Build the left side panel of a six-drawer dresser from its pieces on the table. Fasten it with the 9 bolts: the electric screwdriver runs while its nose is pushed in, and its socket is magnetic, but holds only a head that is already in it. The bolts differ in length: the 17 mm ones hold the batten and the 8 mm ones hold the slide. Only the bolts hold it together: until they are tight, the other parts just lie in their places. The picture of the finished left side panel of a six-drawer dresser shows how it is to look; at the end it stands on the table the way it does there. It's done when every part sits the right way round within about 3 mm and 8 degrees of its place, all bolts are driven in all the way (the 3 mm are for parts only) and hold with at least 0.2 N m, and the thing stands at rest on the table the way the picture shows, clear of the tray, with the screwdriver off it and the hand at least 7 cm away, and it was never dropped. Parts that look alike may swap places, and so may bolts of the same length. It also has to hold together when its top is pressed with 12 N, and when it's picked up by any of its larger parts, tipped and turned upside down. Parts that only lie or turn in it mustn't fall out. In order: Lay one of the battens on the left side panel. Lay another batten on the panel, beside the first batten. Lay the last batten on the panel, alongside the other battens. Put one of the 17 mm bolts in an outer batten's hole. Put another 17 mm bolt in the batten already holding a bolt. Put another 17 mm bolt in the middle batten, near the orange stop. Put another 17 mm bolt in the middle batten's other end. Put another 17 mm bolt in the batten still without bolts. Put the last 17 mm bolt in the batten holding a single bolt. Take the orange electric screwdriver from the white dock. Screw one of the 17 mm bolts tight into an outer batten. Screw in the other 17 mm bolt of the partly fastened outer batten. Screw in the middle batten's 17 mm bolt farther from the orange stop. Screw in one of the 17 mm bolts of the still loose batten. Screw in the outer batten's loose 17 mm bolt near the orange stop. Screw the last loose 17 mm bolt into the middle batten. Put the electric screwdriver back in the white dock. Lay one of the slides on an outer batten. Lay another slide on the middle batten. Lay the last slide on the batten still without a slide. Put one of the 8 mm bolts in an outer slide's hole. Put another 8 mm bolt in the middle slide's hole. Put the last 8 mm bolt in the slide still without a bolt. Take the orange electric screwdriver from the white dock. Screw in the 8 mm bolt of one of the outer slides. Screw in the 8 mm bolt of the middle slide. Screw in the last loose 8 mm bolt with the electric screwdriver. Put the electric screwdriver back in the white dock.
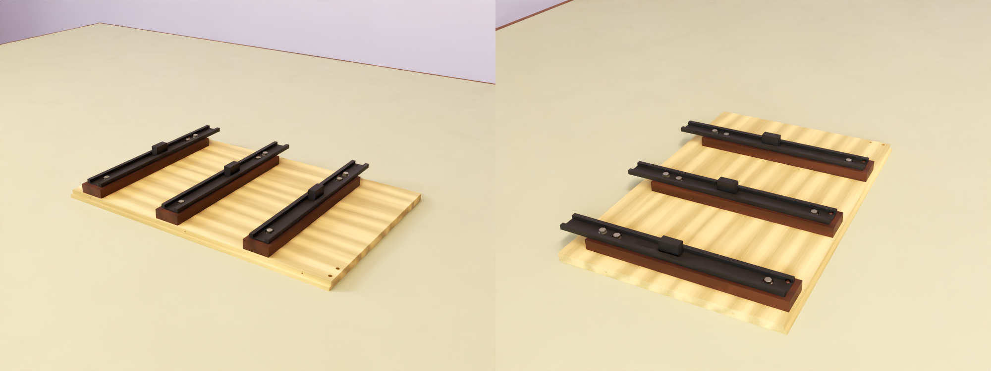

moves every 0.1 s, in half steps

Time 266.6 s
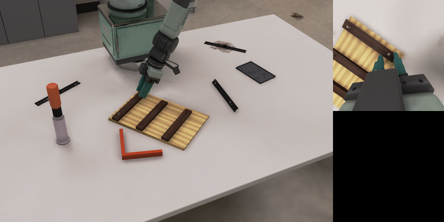C539 R481716541461591489472500596030e528585559

hold
hold
hold
hold
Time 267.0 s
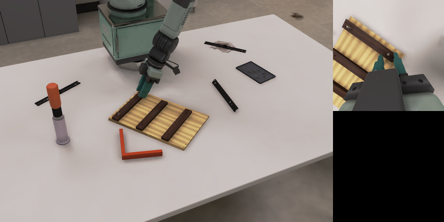C539 R481716541461591489472500596030e528585559

hold
hold
hold
hold
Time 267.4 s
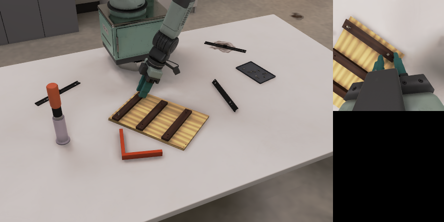C539 R481716541461591489472500596030e528585559

hold
hold
hold
hold
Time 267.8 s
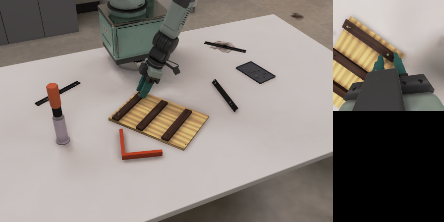C539 R481716541461591489472500596030e528585559

hold
hold
hold
hold
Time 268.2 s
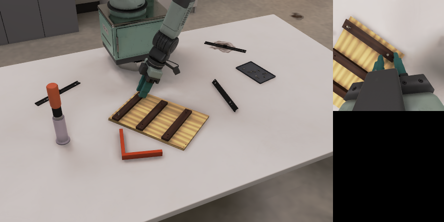C539 R481716541461591489472500596030e528585559

hold
hold
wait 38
R500496500
R500490500
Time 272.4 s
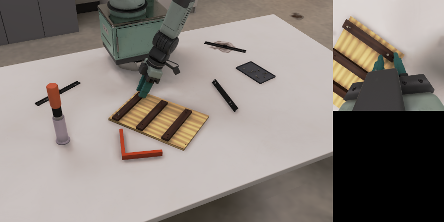C539 R481716541461591489472500596030e528585560

R504482503499496498500
R506478503501492497500
R515474506503484496500
R521472509503474494504
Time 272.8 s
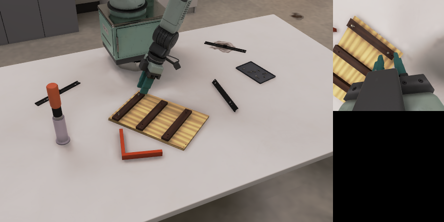C539 R483711541463592487467500594030e526579562

R530474513504462491500
R537480514508452489500
R544486517509446488500
R547490519509442488500
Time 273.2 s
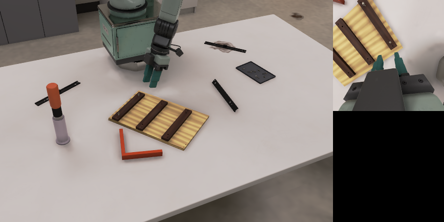C539 R491706544476595481437500578034e514570559

R548492521511440487500
R544492521512442489500
R544492521514442492500
R545494523515442494500
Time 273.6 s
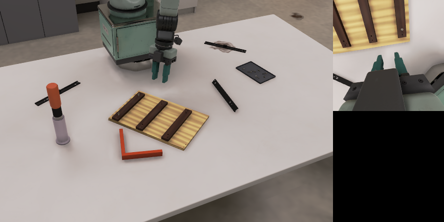C539 R501705549492598483410500543034e508565559

R545496523516442496500
R545496523518440495500
R544496521517440497500
R541498521516442500500
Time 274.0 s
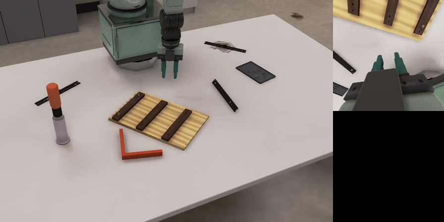C539 R510704554500600493400500500034e508564560

R543498520517442502500
R543498515518442504500
R544496514516440505500
R545496516515440506500
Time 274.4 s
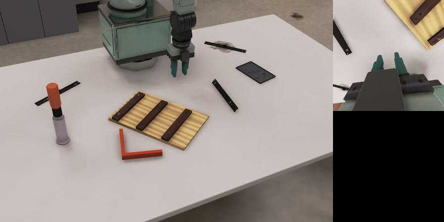C539 R520703558498600505410500457034e512564564

R544498514514442508500
R546500513513442511500
R546498513511442512500
R546498513509442511500
